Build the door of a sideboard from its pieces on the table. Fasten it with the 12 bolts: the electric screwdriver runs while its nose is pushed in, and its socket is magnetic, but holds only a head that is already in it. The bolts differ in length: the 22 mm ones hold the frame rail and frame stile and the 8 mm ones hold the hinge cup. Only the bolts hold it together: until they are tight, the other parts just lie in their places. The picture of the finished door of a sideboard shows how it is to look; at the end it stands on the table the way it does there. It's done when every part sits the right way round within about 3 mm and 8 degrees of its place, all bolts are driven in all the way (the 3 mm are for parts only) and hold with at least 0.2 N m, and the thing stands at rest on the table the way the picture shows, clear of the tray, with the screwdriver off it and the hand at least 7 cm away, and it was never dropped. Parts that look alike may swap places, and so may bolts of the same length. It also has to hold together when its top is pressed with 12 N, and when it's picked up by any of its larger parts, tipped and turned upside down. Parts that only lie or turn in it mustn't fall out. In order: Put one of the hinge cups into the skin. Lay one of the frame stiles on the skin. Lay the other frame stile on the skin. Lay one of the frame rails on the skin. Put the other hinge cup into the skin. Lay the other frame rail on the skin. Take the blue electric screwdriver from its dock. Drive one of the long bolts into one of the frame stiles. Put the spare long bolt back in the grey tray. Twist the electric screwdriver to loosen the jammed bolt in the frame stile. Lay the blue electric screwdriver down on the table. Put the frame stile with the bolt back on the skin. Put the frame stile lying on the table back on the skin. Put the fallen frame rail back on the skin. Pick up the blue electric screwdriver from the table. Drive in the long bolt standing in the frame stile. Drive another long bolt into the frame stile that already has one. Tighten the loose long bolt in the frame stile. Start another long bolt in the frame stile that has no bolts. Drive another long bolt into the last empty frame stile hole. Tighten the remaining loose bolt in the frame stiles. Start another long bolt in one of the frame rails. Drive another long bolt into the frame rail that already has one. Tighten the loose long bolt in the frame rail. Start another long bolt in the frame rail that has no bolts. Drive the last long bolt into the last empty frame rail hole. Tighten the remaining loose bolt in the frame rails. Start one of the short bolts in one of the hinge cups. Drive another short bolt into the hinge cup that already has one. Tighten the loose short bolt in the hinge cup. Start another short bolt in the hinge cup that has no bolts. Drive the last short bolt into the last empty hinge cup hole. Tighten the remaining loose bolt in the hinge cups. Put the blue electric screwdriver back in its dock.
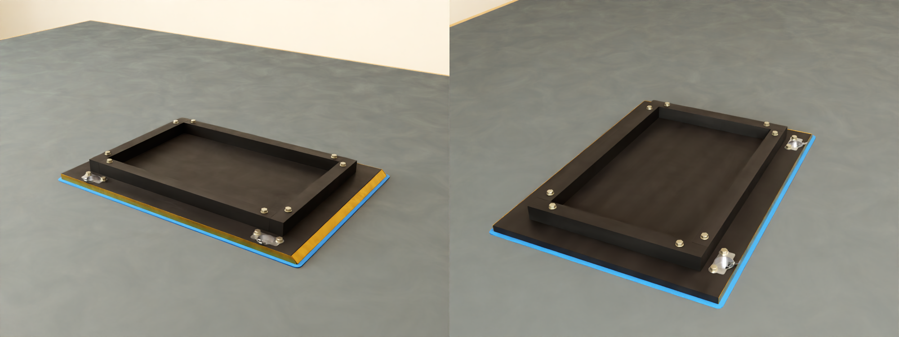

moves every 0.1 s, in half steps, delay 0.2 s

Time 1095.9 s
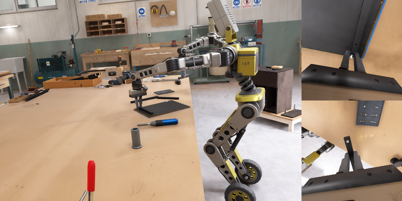C515 R563597793500600500437500578014e629525817 L473623685500600500411500453015e532551647

L502504499500504500500
hold
L502502499
L502498499
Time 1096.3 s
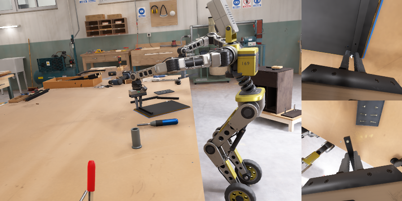C515 R563597793500600500437500578014e629525817 L473623685500600500410500457015e532551648

L502492499
L500486500
L498484501
L498482501500498500527
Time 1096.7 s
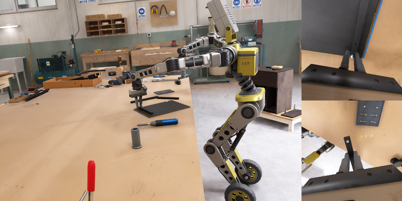C515 R563597793501600500437500578014e629525817 L473622685500600500409500458015e532551647

L500474500500494500500
L500468500500492500500
L498472501500492500500
L498480501500494500500
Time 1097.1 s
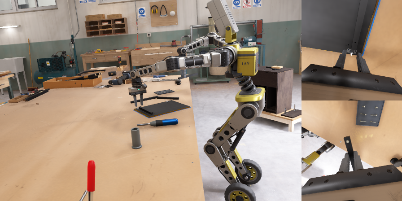C515 R563597793501600500437500578014e629525817 L473618685500600500410500456042e532549646

L500490500
hold
hold
hold
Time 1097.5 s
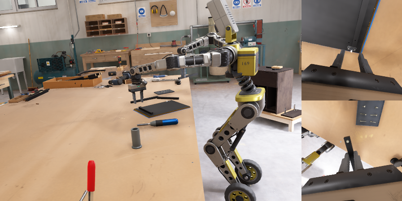C515 R563597793501600500437500578014e629525817 L473613685500600500412500452042e532546646

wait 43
L500492500
L502482499
L503468497
L507456496500502500500
L521452490500510500500
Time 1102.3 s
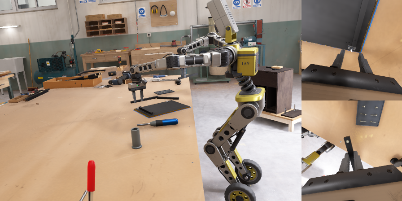C515 R563597793501600500437500578014e629525817 L473611685500600500412500452042e532546645

L535456483500520500500
L556470470499528498500
L574484463499536498500
L584492459500540500500
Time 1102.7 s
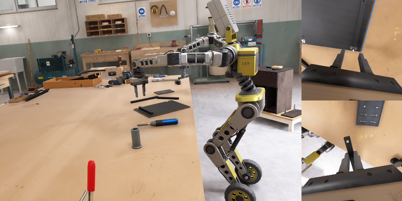C515 R563597793501600500437500578014e629525817 L478602682499600500408499461042e533541638

L587494457502542499500
L588494458500542497500e541498422
L589494460500542497500
L588494461500542497500
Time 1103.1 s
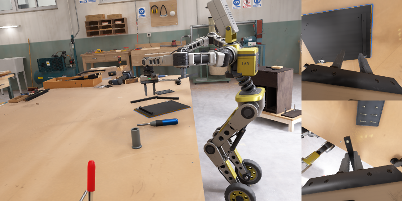C515 R563597793501600500437500578014e629525817 L496600673499600500401499490042e540539620

L585496461499542498500
L578496462499540498500
L569496467500534497500
L549496474500524497500
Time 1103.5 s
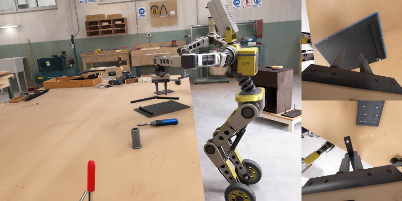C515 R563597793501600500437500578014e629525817 L514598665500600500402500520042e550541605

L531498484499514498500
L515500493500508500500
hold
hold
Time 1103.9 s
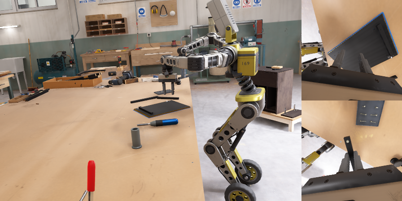C515 R563597793501600500437500578014e629525817 L523598661500600500406500535042e557543597

L500500500
hold
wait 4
R499500498 L502500499 B500500502
R497500497 L502500496500498500500 B500500504
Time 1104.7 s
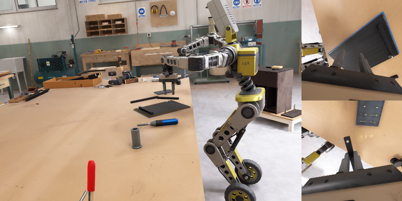C515 R563597793501600500437500578014e629525817 L524598660500600500407500536042e558543597

R496500495500498500500 L502500493 B500500506
R493500495 L502500493500498500500 B500500508
R493500495500498500500 L502500493 B500500510
R493500495 L502500493500498500500 B500500511
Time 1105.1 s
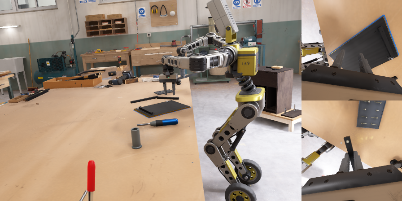C515 R562597792501600500436500577014e627525816 L525598659500600500406500534042e560544595

R496500495500498500500 L502500493 B500500513
R496498495 L502500493500498500500 B500500514
R496498495500498500500 L502500493 B500500516
R496500495 L502500496 B500500516
